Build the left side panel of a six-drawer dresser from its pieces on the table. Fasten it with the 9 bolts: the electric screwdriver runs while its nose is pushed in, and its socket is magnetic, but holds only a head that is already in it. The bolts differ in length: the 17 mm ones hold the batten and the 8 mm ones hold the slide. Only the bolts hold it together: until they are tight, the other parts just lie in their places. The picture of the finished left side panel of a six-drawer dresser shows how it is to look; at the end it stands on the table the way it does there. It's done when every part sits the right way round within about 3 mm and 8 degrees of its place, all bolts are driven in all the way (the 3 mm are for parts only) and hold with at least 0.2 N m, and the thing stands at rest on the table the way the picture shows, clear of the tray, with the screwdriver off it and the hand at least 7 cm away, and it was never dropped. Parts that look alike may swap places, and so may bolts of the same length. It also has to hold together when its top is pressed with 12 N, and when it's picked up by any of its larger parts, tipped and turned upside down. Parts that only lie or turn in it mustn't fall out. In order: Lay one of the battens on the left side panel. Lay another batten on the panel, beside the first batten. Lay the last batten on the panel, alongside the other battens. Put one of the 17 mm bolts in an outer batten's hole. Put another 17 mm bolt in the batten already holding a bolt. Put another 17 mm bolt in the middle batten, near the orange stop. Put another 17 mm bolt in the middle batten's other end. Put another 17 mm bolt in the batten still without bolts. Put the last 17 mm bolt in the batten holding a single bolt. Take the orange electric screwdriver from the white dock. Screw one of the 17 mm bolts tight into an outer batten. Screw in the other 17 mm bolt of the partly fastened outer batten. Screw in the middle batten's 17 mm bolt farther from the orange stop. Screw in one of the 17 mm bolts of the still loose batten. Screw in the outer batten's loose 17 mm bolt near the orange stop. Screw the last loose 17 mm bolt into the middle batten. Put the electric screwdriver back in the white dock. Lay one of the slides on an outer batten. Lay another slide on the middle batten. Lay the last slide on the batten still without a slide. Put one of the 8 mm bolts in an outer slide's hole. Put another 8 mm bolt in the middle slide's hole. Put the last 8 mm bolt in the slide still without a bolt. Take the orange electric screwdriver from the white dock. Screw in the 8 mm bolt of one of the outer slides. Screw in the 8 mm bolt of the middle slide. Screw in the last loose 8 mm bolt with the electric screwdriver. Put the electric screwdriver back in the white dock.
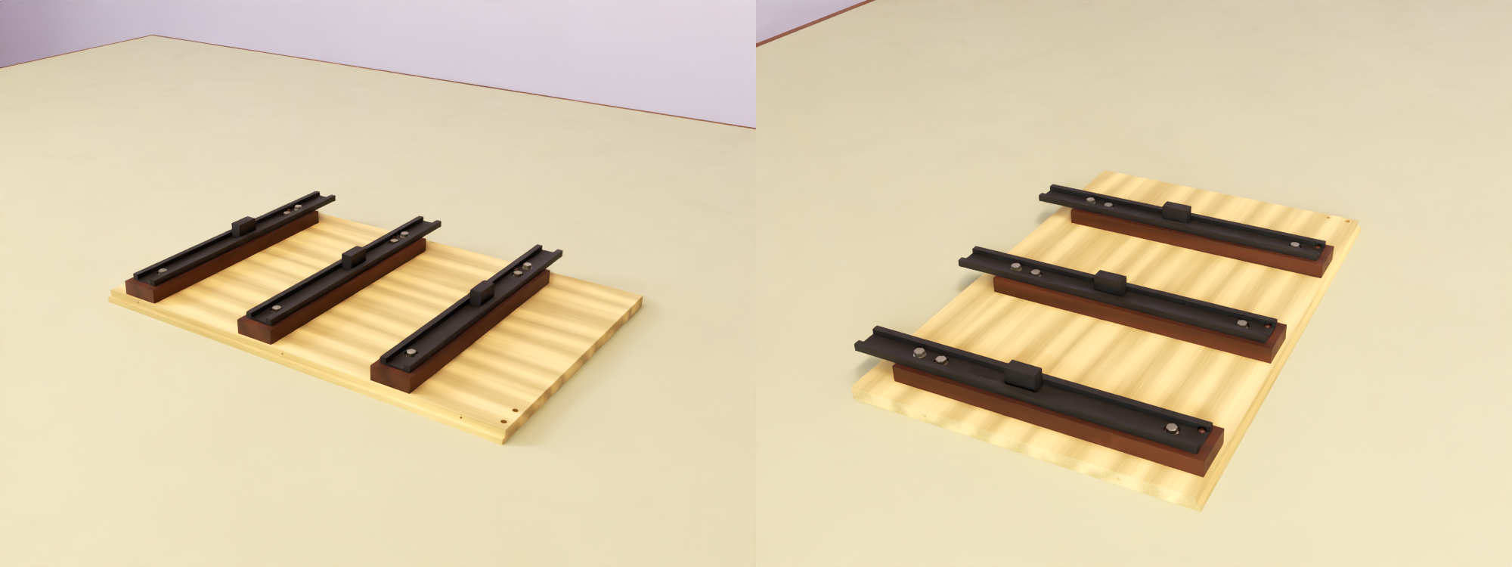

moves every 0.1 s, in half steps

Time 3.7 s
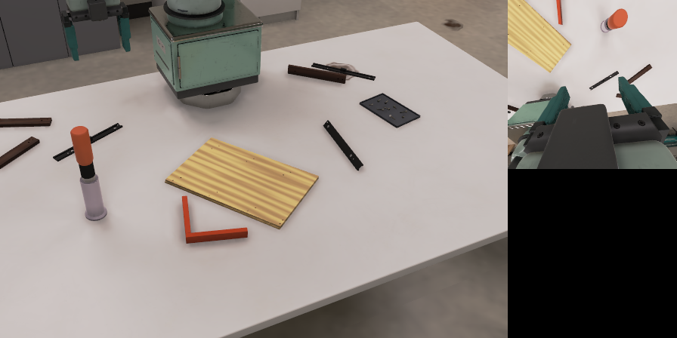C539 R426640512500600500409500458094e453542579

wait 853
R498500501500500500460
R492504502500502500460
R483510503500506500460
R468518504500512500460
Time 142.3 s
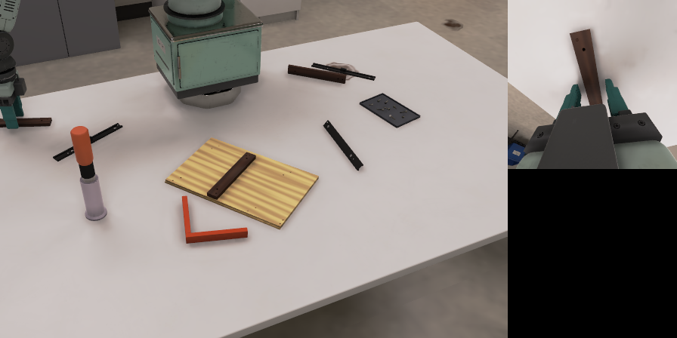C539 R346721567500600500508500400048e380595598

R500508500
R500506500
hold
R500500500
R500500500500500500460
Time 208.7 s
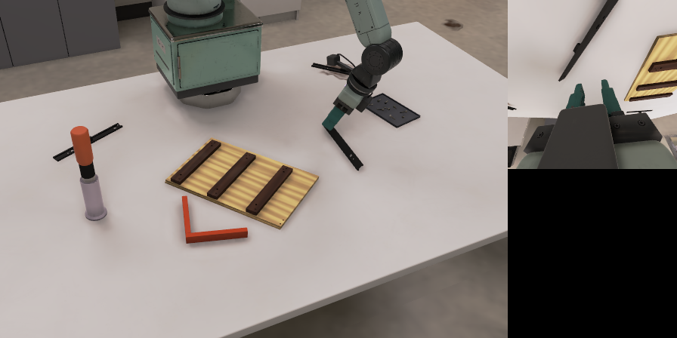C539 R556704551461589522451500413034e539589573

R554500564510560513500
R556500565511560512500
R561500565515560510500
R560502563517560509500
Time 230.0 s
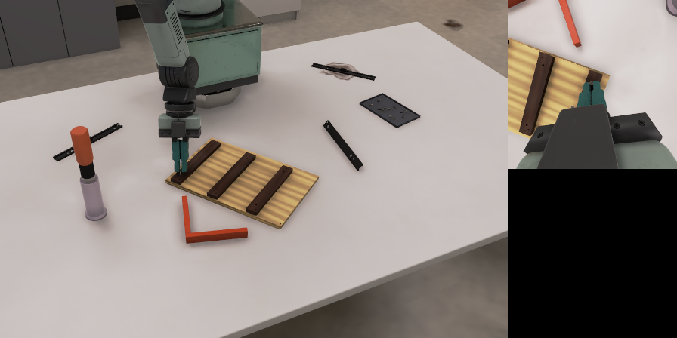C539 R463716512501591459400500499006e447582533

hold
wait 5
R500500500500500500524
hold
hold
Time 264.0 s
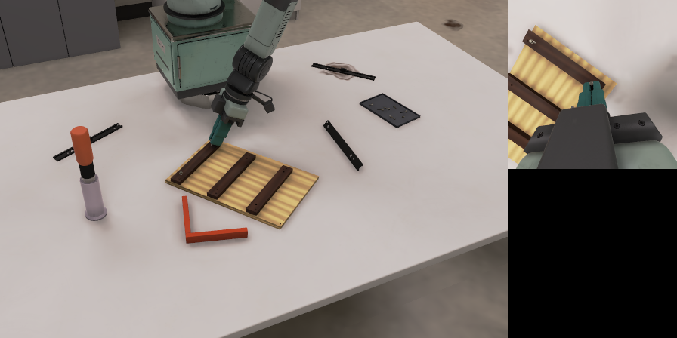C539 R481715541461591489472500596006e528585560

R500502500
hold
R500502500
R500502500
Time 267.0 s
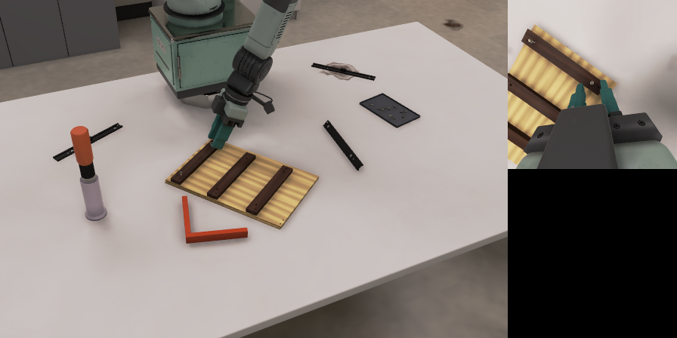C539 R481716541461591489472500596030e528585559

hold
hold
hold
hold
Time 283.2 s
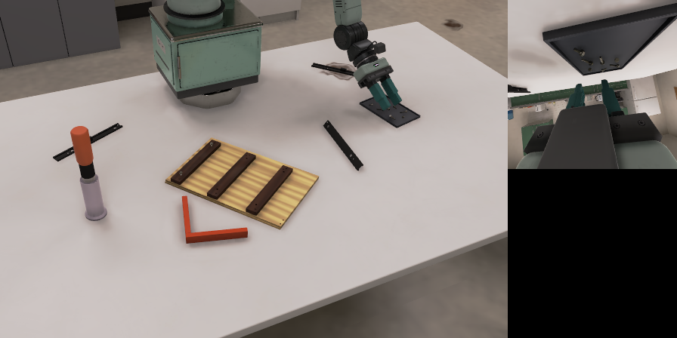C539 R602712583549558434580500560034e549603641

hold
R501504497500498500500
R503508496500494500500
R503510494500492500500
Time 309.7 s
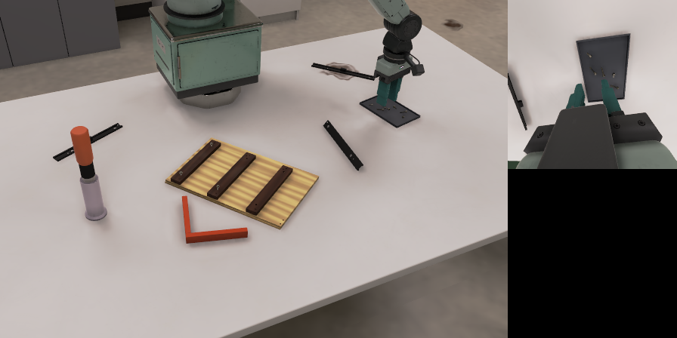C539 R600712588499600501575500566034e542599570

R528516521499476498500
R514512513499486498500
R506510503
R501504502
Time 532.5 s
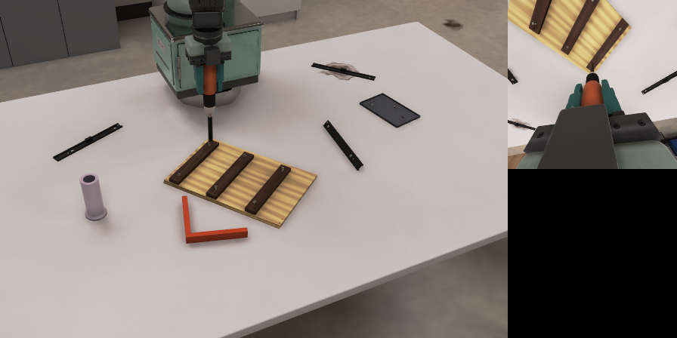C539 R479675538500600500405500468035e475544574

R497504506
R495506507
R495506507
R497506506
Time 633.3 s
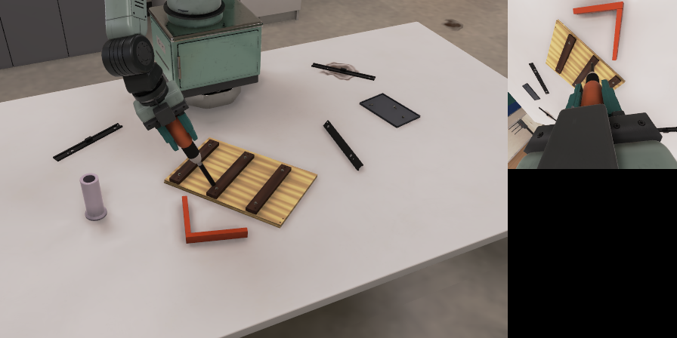C539 R469681493539591511413541471035e443569544

R484462495499500503500
R475446491498500505500
R464436488498500508500
R450428484497500511500
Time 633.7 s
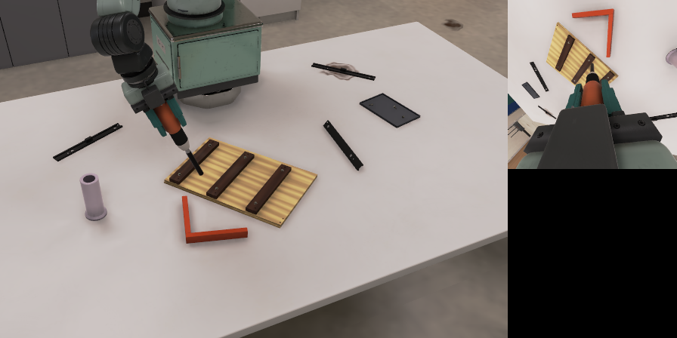C539 R462669491535593510412536470035e444564548

R444428485496500514500
R441434485496500514500
R438440484496500514500
R431448483497500515500
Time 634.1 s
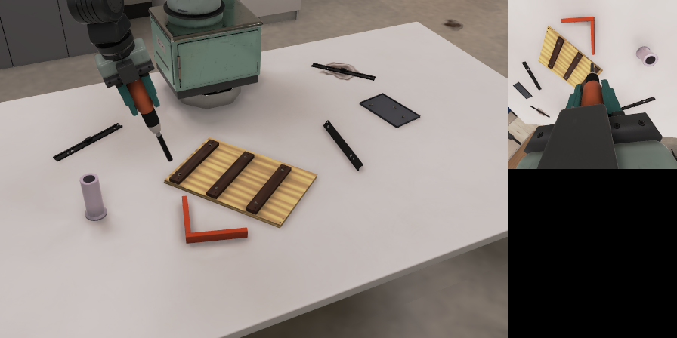C539 R449655488525597507408526469035e445559554

R429452482495500516500
R429464482495500516500
R427476483496500518500
R426492482496500518500
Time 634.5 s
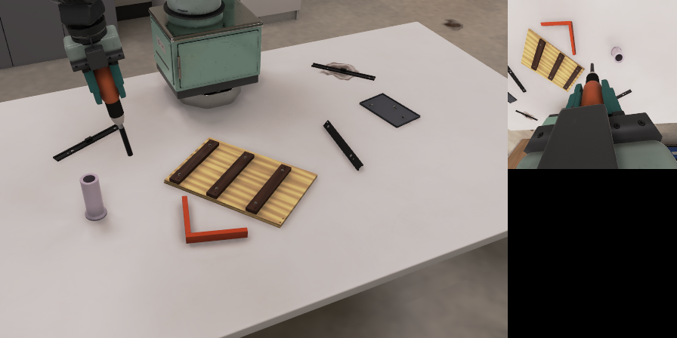C539 R434649484512599504406513469035e444558555

R430508481495500516500
R437522485494500515500
R450532489495500512500
R465538490498500508500
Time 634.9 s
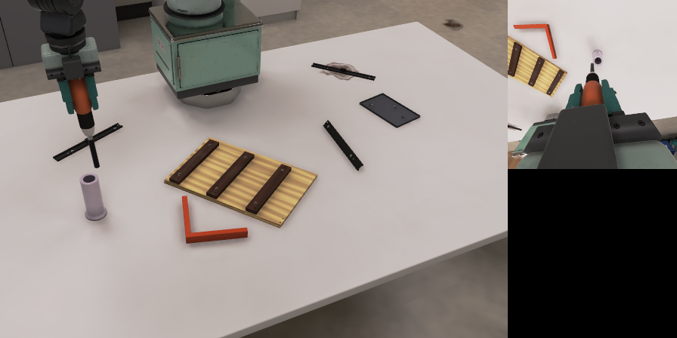C539 R421654481502600501405503468035e442561552

R477544492498500505500
R490550494
R496556497499500503500
R498558501
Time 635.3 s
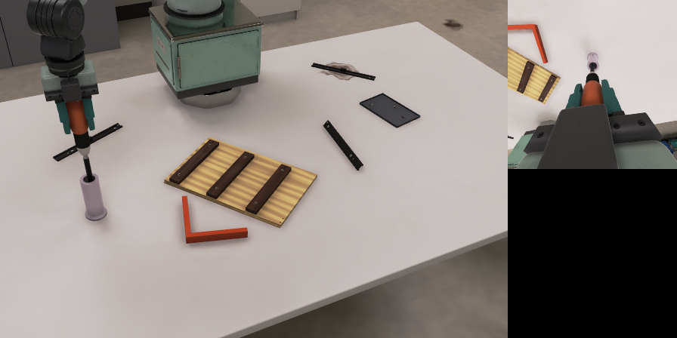C539 R419666480500600500405500468035e441566548

R499558503
R500550500
R500544500
R499536498
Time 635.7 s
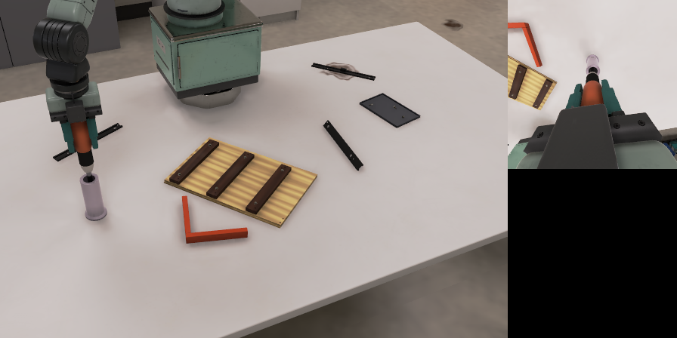C539 R419677480500600500405500468035e439571544

R498528501
R498520501
R498516501
R499512498
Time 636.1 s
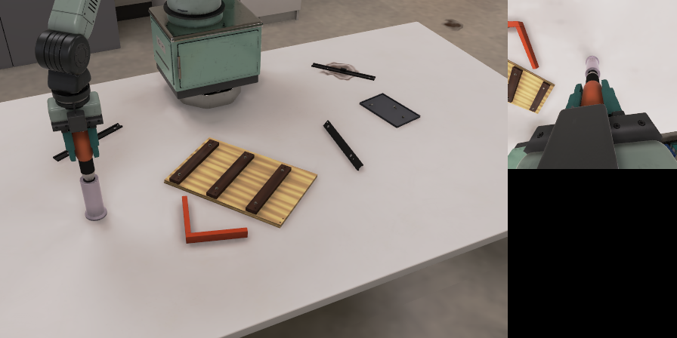C539 R419682480500600500405500468035e439573542

R499508498
R500508500
R500506500
R500504500
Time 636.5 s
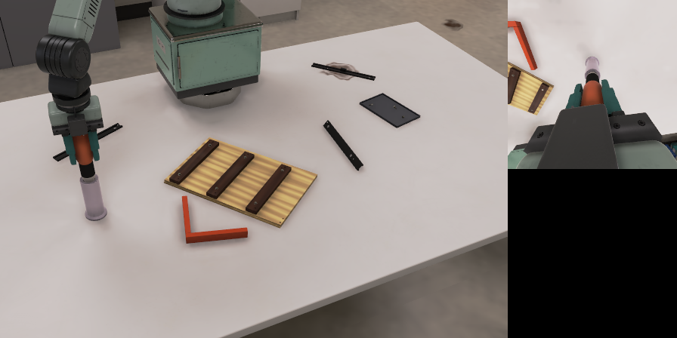C539 R418683480500600500405500468035e438575541

R500502500
hold
R502500499
hold
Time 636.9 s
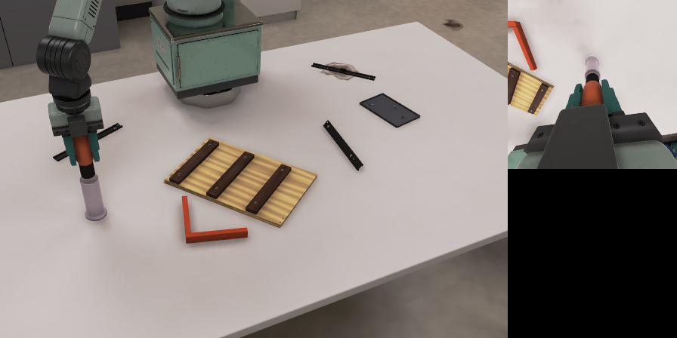C539 R419684480500600500405500468035e438575541

hold
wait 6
R502500499499500498529
hold
hold
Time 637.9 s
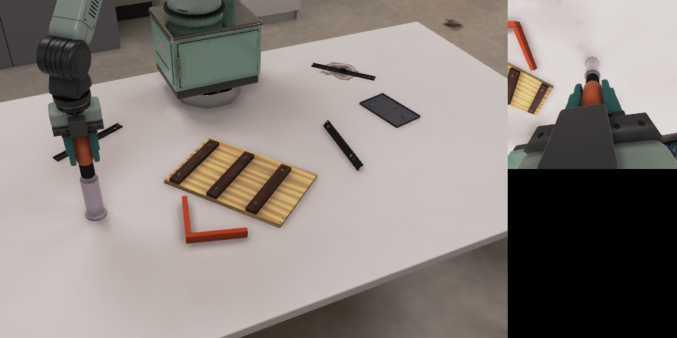C539 R419684480500600500405500468043e438575541

hold
R498502501500500500500
hold
hold
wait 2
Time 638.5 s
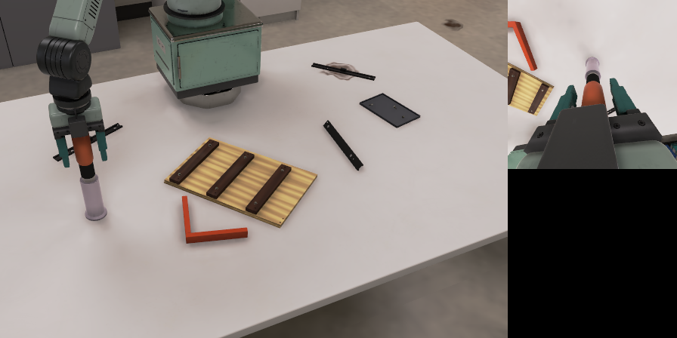C539 R419684480500600500405500468064e438575541

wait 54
R500496500
R500492500
R501482502
R501472502
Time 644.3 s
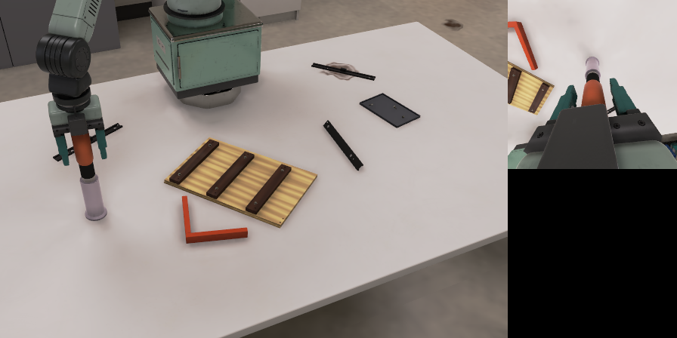C539 R419682480500600500405500468064e438574542

R501462502
R500452500
R498448501
R497446502500498500500
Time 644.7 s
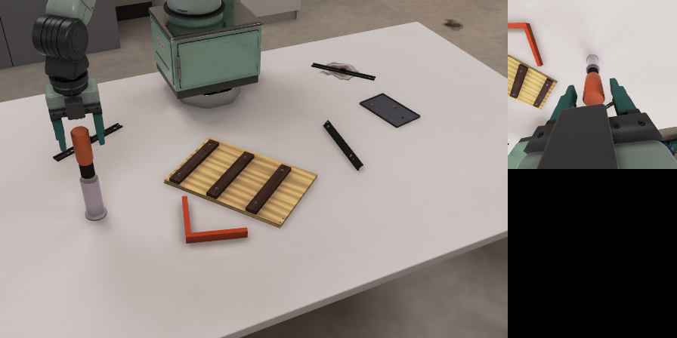C539 R419673480500600500405500468064e440569545

R496450509500492500500
R495458516500484500478
R491470530500474500500
R488484541500464500500
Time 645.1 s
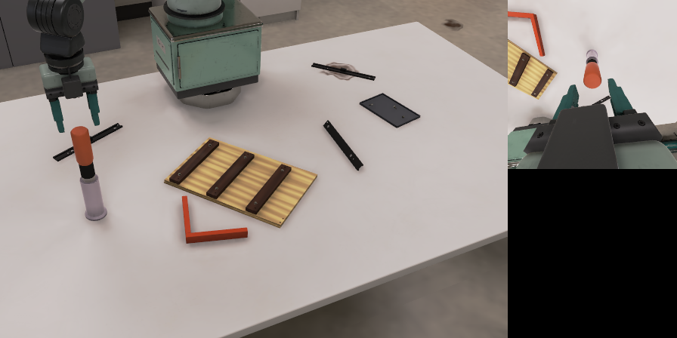C539 R418664484500600500409500457050e439563551

R482498551500454500500
R482510558502446499500
R481518561502442499500
R480522564500440500500
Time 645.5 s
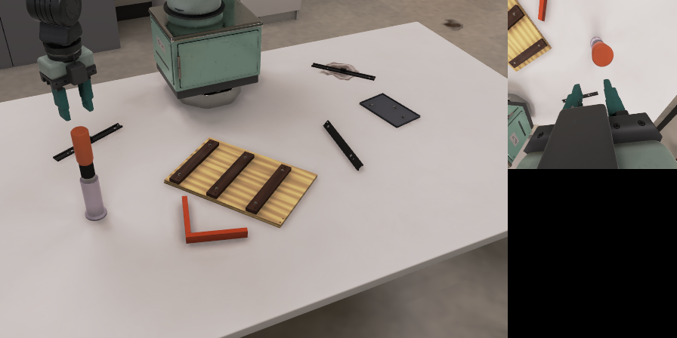C539 R414665496500600500432500427042e435559558

R480528564500440500500
R480532564500440500500
R477538565500440500500
R477540565500440500500
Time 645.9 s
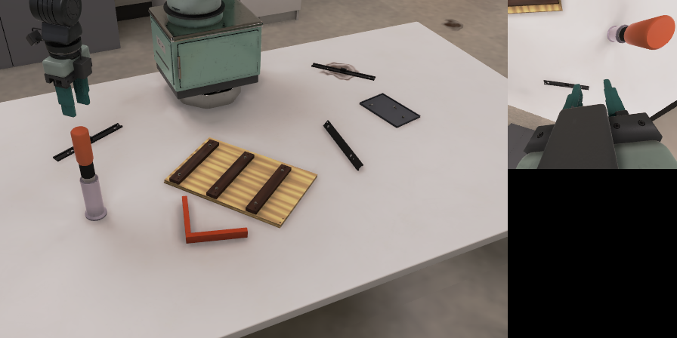C539 R409672509500600500470500404042e429557565

R480542566500440500500
R481542565500440500500
R481546565500440500500
R481550561500442500500
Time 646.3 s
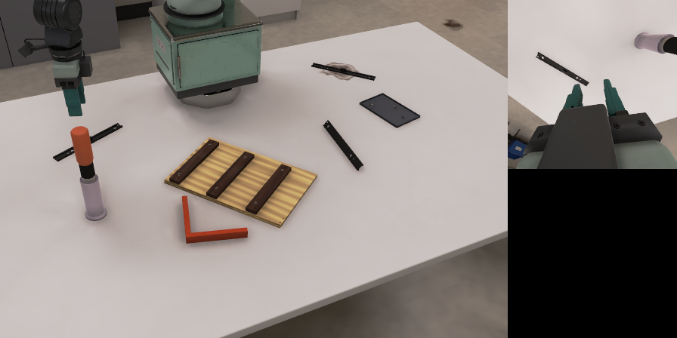C539 R405681523500600500515500401042e421558571

R479556564500440500500
R479558562500442500500
R481562561500444500500
R483564555501448502500
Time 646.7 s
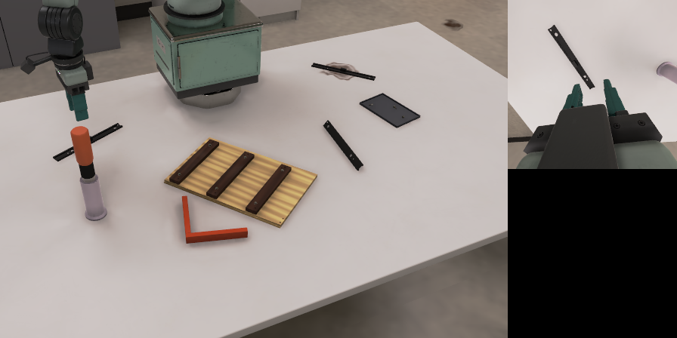C539 R400694537500600499555500417042e411563574

R485560547501456502500
R490552535500468500500
R492540527500480500500
R497526515500490500500
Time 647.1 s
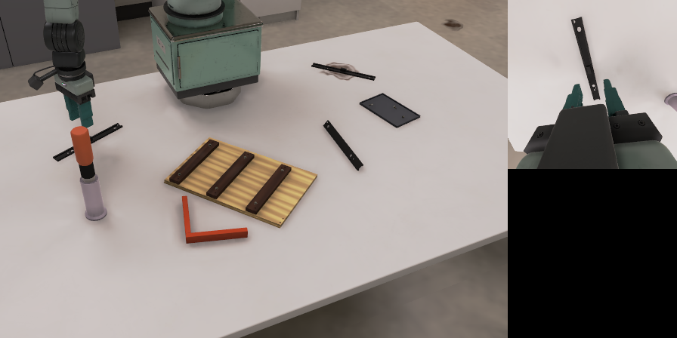C539 R398705545500600500575500434042e406570572

R498512505500494500500
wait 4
R500500500
hold
hold
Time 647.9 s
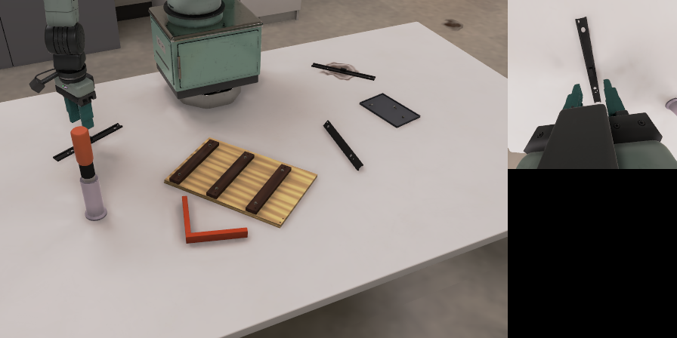C539 R398707546500600500576500435042e405571571

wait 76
R500502500500500500475
R501508502
R502516503
R505528504
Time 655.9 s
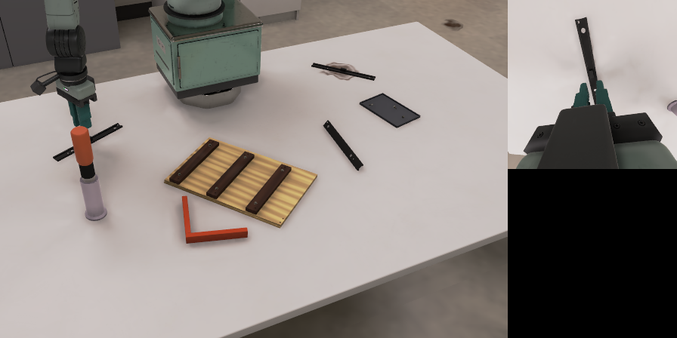C539 R398709546500600500576500435017e405572570

R506540506
R506544506
R504542507
R503530505
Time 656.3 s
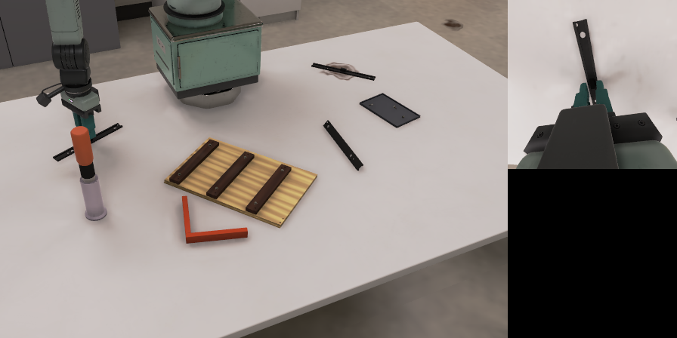C539 R399718548500600500576500435017e405579562

R501520502
R500512500
hold
hold
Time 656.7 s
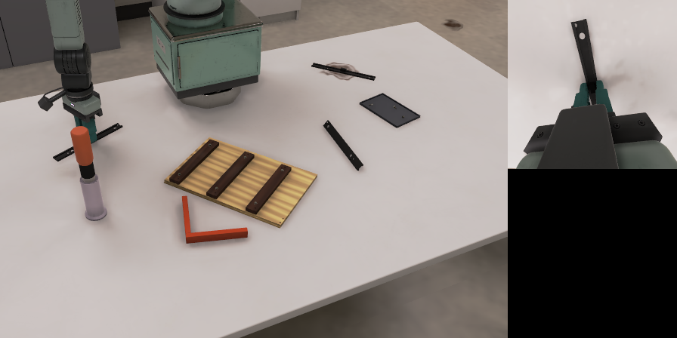C539 R399720548500600500576500435017e406581559

hold
R500500500500500500483
hold
hold
hold
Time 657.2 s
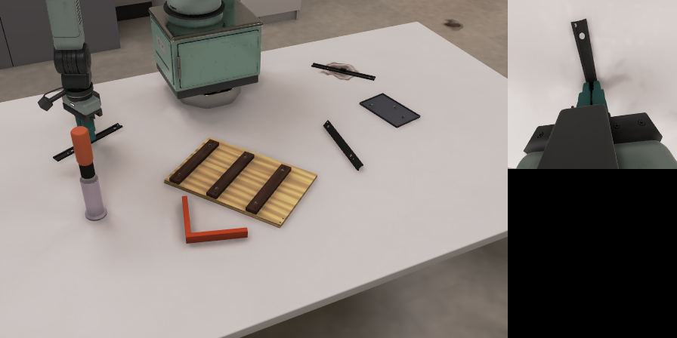C539 R399720548500600500576500435007e406581559

hold
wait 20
R500496500
R500492500
R502482499500502500500
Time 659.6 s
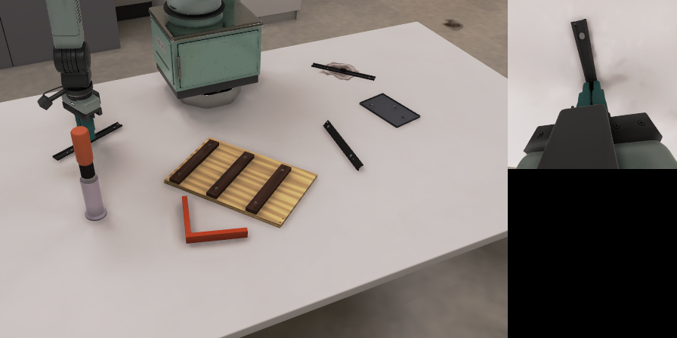C539 R399719548500600500576500435007e406580560

R504472500500504500500
R512466498500512500500
R520462496500524500500
R532466491500536500500
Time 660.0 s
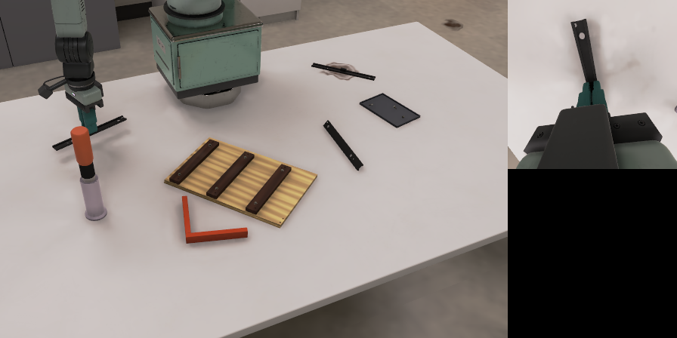C539 R402712547500600500567500426007e408574563

R541472491500546500500
R550480491500554500500
R554484491500560500500
R555488492502560499500
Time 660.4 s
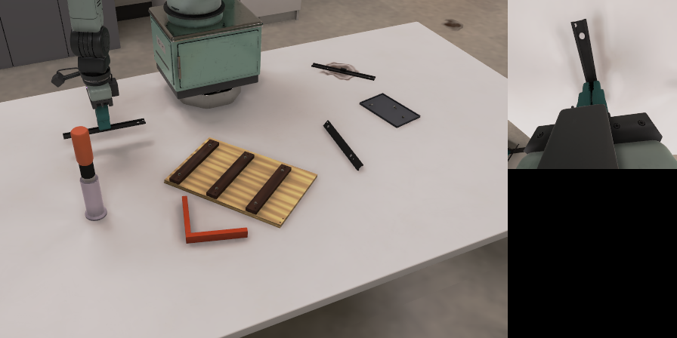C539 R413708545500600500532500405007e419569558

R554490491502562499500
R556492490500562500500
R558492489500562500500
R557492487500562500500
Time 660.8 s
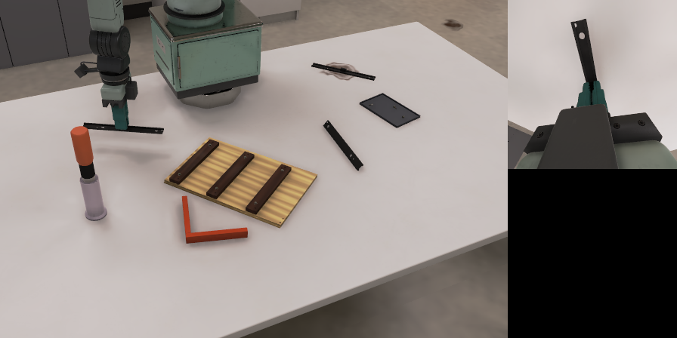C539 R425706543500600500486500401007e429567553

R556492485500562500500
R555494483500562500500
R554494482500562500500
R554496482499562498500
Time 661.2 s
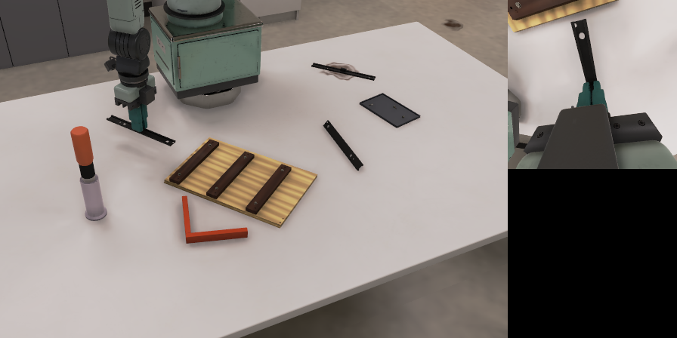C539 R437705539500600500443500418007e440565549

R556496481499562498500
R557498482500560500500
R558498484500560500500
R558498486500562500500
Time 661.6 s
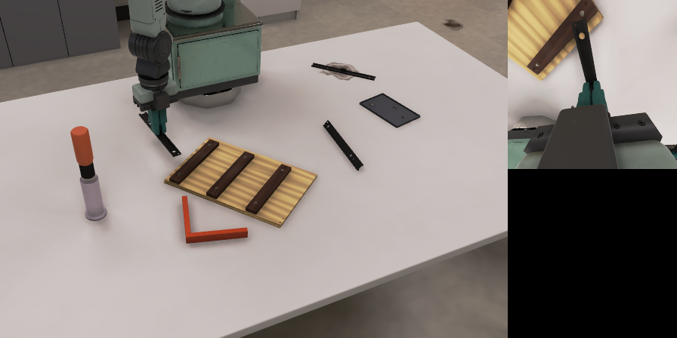C539 R449704536500600500412500452007e450565546

R559498488500562500500
R559500490500562500500
R558502493499562498500
R557504496499562498500
